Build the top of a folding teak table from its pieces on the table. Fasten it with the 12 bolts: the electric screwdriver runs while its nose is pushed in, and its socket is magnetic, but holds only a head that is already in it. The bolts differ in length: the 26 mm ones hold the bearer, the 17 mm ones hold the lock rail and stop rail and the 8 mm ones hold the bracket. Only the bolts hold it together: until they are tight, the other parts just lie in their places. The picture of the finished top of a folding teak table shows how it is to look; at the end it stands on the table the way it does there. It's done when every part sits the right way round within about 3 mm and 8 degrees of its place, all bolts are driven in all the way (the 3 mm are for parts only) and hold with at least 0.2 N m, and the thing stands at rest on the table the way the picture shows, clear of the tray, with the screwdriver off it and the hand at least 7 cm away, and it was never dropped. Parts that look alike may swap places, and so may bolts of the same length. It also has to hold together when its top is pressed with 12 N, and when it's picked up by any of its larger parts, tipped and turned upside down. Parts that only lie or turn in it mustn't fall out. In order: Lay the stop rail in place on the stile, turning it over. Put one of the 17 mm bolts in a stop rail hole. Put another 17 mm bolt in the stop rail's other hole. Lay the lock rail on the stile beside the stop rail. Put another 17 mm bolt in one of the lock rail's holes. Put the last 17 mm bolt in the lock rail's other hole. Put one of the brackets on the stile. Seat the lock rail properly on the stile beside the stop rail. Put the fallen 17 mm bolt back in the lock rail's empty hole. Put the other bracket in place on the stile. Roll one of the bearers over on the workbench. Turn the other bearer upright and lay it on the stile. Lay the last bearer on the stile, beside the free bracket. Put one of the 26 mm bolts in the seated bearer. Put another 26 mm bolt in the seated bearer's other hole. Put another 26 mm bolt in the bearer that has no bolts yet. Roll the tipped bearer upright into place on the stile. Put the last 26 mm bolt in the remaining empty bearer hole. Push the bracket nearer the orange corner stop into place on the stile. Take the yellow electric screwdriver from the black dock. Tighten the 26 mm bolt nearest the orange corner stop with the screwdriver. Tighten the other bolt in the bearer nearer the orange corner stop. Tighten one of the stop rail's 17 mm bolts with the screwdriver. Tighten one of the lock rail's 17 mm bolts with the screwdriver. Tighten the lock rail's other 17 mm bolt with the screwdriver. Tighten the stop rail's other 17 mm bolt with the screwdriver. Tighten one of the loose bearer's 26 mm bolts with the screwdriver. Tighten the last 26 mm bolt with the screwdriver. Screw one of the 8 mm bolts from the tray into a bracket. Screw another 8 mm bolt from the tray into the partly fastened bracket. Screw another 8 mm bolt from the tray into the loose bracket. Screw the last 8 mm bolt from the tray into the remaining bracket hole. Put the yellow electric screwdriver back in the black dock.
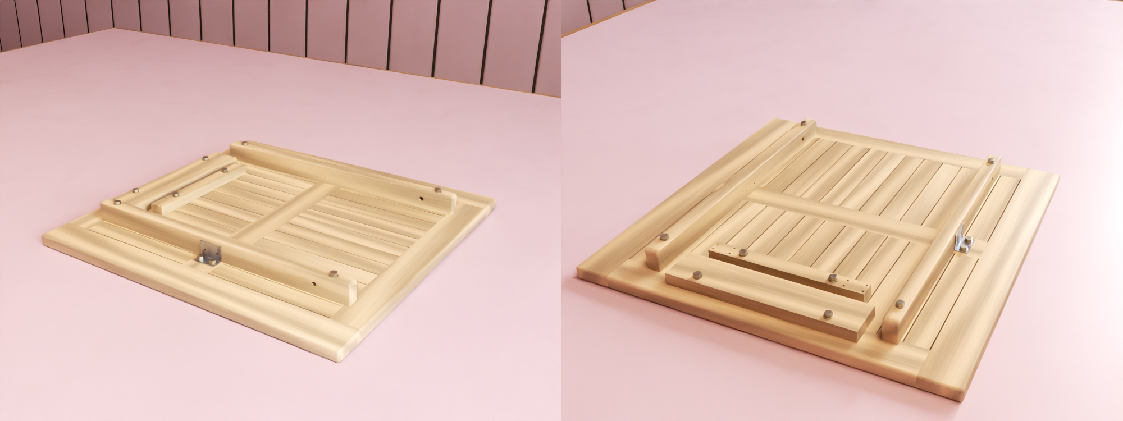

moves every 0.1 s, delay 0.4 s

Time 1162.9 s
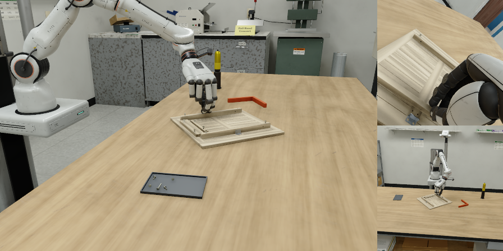C520 R513590542503600495542494410000t523559674i533575677m509573676r486561579l469559572e399484569

Rm500504500
hold
hold
hold
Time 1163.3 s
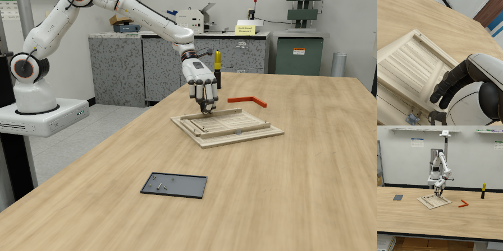C520 R513590542503600495542494410018t521547676i534587678m509587678r486559588l470557579e399484569

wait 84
Rt500501500
R499497499t500504500i500496500m500496500
R498492499
R495491498500499500500t500501500i499500500m500499500
R489495497t500505499i499499499m500499499r500500498l500500499
R486498495t500508498i499497499m500497499r500500496l501500496
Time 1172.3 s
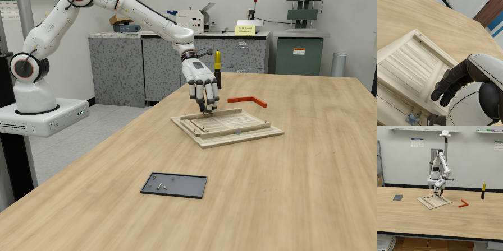C520 R513590542503600495542494410026t521543676i534590678m509590678r486557594l470556584e399484569

R485498495t501510498i500495499m500496499r500500496
R489498496r500500496l501501496
Ri500498500m500498499r500500496l501501496
Rt499492502i500503501m500502501r500500503l499499503
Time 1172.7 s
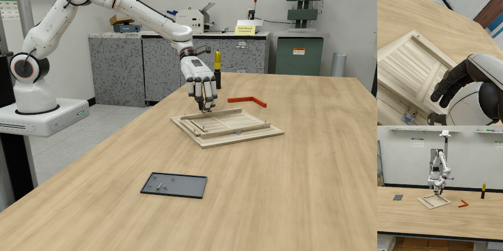C520 R511588542503600495543494410020t522546676i533588678m509588677r486557593l470556584e396482569

R499499500r500501505l500498504
Rr500501505
R499499500500499500500r500500503l500500502
hold
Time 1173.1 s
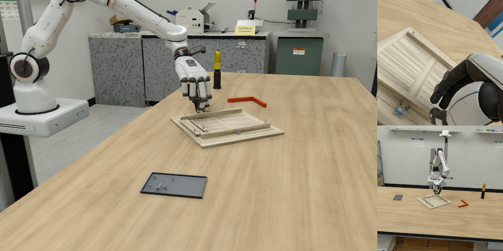C520 R507588540503600495543494410006t522556674i533583677m509584676r486558588l471556579e393480568

Rr500499501l500501501
Rl500501501
hold
hold
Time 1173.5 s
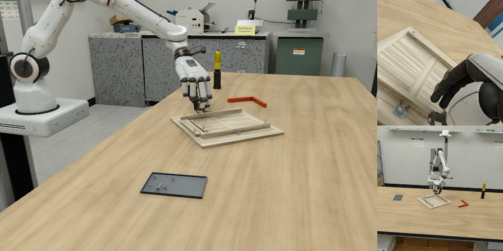C520 R507588540503600495543494410017t521548676i533586678m509586677r486558593l471554583e393480568

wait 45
R499500499501502500500
R500503499503508501500
R501505499503512502500
R500503499502508501500
hold
hold
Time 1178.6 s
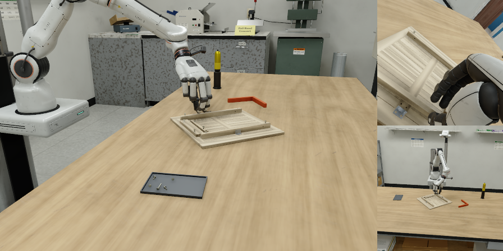C520 R507588540502600495543495410017t521547676i533586678m509586677r486557594l470556585e393480568

hold
hold
R499500499
R499502499
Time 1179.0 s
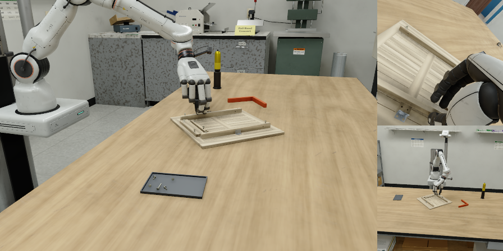C520 R507589540501600498532498405017t521547676i533586678m509586677r486557594l470556585e397482568

R499503500
R499504500
R499504500
R499505499
R500504499
